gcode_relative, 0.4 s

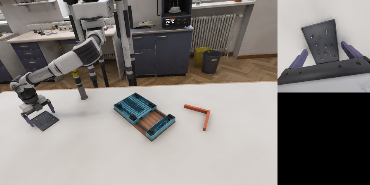R 637 -272 24, 0 0 -100, -85 52 0, 110. Base. Camera 1190 343 573, -81 -9 -58, -6 99 -8

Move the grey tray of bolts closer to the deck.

G91 G1 X0.0 Y-0.2 Z-8.7
